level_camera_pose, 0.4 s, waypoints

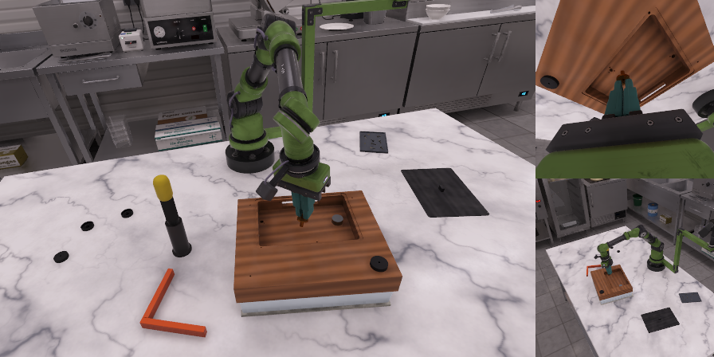R 53 432 489, 9 98 15, -83 -1 56, 6. Camera 592, -3 58 81, 100 5 0
R513608372509598515417499556006

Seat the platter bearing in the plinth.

R520608371505593536401499517005
